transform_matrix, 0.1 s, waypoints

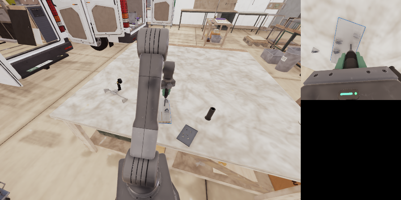R 577 -222 164, 1 0 -100, 21 -98 0, 32. Base. Camera -85 -12 736, 72 -10 -68, -13 -99 0
matrix: 0.977 0.212 0.006 0.577 0.212 -0.977 0.002 -0.222 0.006 -0.001 -1.000 0.164; gripper: 0.032
base: 0.000 0.000 0.000

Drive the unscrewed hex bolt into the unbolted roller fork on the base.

matrix: 0.942 0.335 0.013 0.577 0.335 -0.942 0.003 -0.220 0.014 0.001 -1.000 0.166; gripper: 0.000
